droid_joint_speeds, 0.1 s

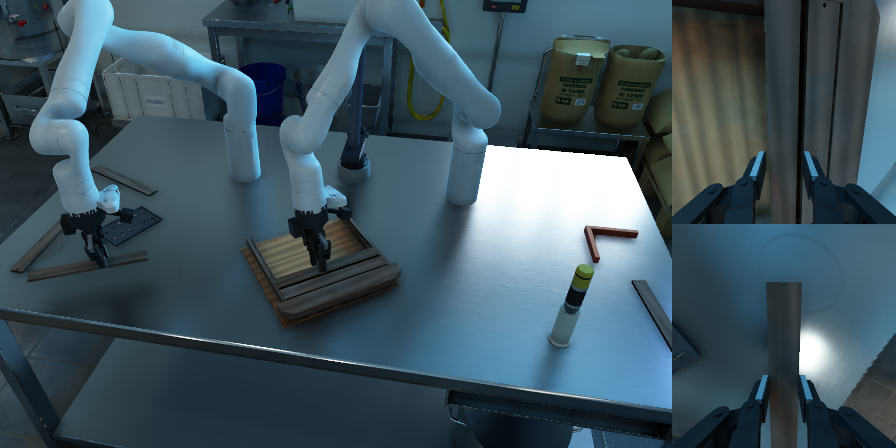R joints -42 54 -45 82 41 60 107, 577 -505 80, 1 0 -100, 89 46 1, 30. L joints 50 46 8 88 9 46 2, 478 -7 62, 16 13 -98, 78 59 21, 38. Camera 1415 218 914, -78 -15 -61, -19 98 0

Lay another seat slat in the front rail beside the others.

[0.10, -0.25, -0.14, 0.47, -0.04, -0.20, -0.36, 1.00, 0.01, -0.10, 0.00, -0.02, 0.00, 0.12, 0.01, 0.55]
